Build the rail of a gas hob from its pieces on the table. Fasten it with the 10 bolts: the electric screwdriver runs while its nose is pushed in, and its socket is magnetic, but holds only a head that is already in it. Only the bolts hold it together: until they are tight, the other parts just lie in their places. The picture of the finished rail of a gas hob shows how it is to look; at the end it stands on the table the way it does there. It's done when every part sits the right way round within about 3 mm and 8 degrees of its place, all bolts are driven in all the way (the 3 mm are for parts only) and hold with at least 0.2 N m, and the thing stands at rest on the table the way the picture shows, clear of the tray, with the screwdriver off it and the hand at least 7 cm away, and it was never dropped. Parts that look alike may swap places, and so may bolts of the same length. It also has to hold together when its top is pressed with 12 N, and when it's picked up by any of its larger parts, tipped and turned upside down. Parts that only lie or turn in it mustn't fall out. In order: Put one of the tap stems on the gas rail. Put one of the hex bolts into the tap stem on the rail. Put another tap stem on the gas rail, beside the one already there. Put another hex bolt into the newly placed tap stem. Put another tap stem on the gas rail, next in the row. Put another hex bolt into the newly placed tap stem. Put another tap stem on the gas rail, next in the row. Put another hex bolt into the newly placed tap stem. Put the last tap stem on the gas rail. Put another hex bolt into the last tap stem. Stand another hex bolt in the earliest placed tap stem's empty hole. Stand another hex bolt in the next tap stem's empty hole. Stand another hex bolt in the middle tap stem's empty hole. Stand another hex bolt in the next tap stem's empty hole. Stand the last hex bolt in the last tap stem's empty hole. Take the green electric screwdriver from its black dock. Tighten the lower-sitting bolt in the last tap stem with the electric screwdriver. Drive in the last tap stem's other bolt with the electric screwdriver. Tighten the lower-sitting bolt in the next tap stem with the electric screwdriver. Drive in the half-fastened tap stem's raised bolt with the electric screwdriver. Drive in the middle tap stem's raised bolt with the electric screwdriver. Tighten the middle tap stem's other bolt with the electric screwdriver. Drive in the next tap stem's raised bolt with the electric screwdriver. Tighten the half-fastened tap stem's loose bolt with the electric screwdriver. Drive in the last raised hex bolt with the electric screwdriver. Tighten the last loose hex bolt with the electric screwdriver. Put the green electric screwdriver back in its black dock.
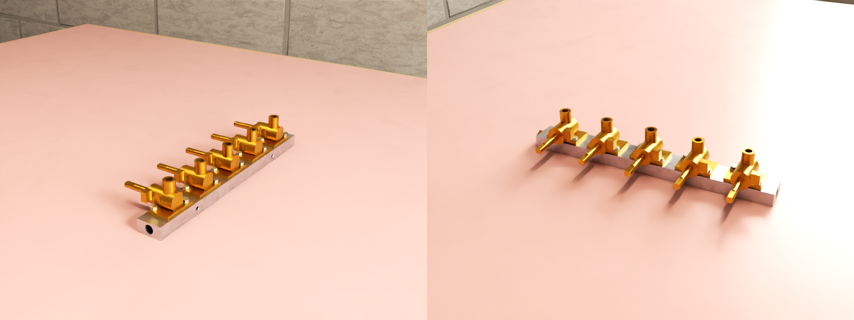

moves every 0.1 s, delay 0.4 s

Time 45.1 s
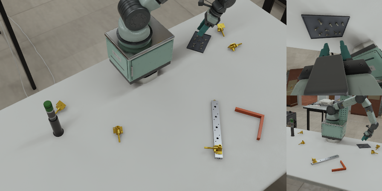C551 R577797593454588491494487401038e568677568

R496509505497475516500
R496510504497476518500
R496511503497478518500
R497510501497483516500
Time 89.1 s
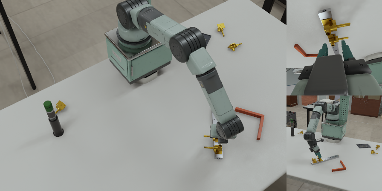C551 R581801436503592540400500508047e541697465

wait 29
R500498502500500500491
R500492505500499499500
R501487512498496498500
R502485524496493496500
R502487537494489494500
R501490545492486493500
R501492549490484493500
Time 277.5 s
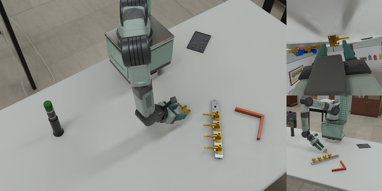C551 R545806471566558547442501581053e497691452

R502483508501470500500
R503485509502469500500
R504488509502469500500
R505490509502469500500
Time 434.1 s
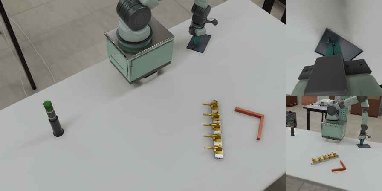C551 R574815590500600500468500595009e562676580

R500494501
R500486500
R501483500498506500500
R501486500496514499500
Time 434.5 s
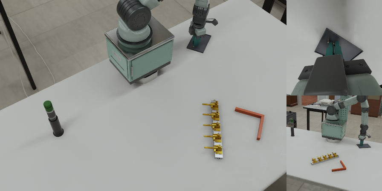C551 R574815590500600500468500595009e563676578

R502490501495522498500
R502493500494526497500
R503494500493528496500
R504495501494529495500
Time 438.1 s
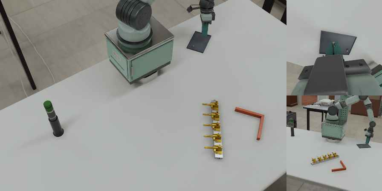C551 R586806600503598479492480402009e546677600

R502505504508528499500
R501506503508527499500
R501506502506524500500
R501507502505520501500
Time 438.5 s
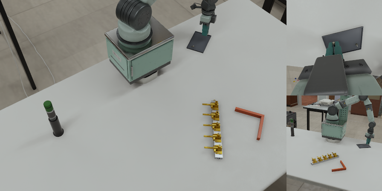C551 R588808602502599489452491413009e549678598

R500508502503512501500
R500509500501505500500
R500507500
hold
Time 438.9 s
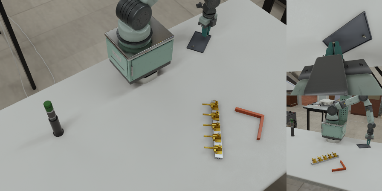C551 R588810603500600499422499437009e553678594

hold
hold
hold
hold
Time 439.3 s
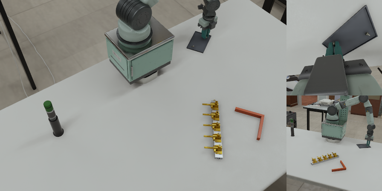C551 R588814603500600500418500443009e555681593

R500501500
hold
R500502500
R500503500
R500503500
R500503500
R500503500
R500503501
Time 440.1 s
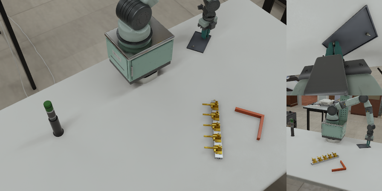C551 R588814603500600500418500443009e556681593

R500500500
hold
hold
hold
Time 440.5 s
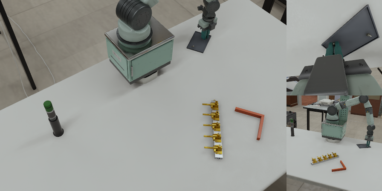C551 R588815603500600500418500443009e556682593

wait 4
R500500500500500500514
R500500500500500500504
R500498501
R500495501
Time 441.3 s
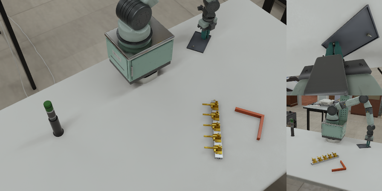C551 R588815603500600500418500443009e556682593

R500491500
R500487499
R500486500500500500540
R500487500500500500540
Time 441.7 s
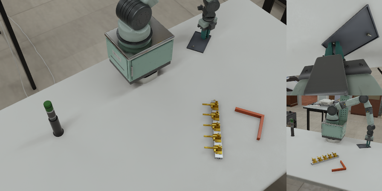C551 R588815603500600500418500443013e556682593

R500492500500500500540
R500496500500500500540
R500499500500500500527
hold
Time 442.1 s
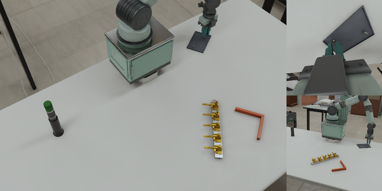C551 R588809603500600501418500443013e554678593

hold
hold
hold
hold
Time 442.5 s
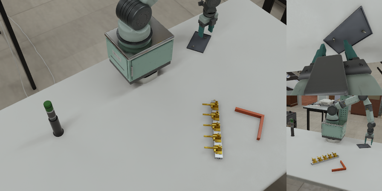C551 R588808603500600501418500443060e553676592

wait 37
R500497500500500502478
R499492500501500504500
R498488499502501509500
R497487499504501517500
R498488498509502522500
R500492495514503524500
R502498494518504522500
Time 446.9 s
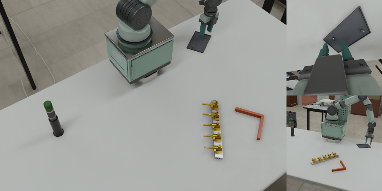C551 R588806603495600502418497443038e553675591

R503503496523504519500
R502507499527504514500
R502508502529505508500
R502508503527504505500
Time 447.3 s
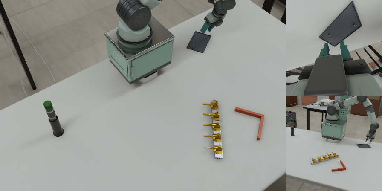C551 R587801602465592516420480444039e563678580

R502507504522503502500
R500506503517502500500
R501504501511502500500
R501503500506501500500
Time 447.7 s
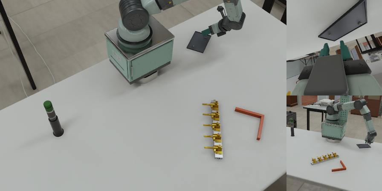C551 R588804602452571551419487442039e577690557

R500501501
R500500500501501500500
hold
R500500500500500500500
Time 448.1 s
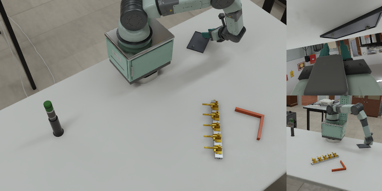C551 R589806603453558566418499443039e582700544

hold
hold
hold
hold
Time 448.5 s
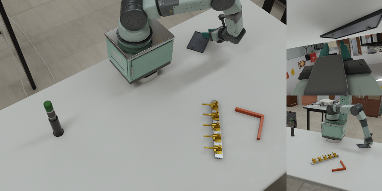C551 R589806603453557568418500443039e582701542

R500500500500500500475
R499502500
R499504500
R499506500e501504505
R500506500
R500506500
R500506500500499500500
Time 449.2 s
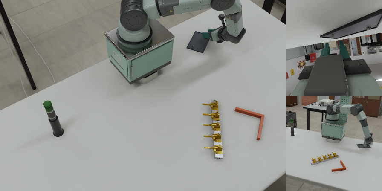C551 R589807603453557567418500443026e582702543

R499506500
R500505500
R500504500
R500504500
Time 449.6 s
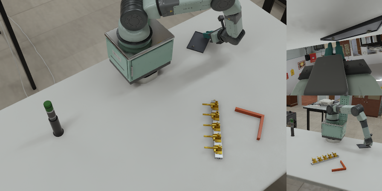C551 R589809603453557567418500443014e583704544

R500504500
R500503500
R500502500
R500503500
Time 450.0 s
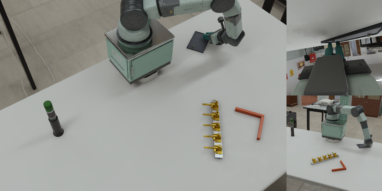C551 R588811603453557567418500442014e583706544

R500500500
hold
hold
hold
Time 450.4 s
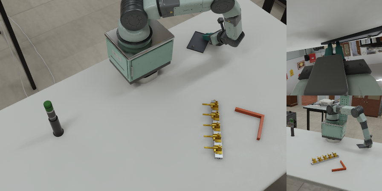C551 R588812603453557567418500442014e583707544

hold
hold
hold
R500500500500500500487
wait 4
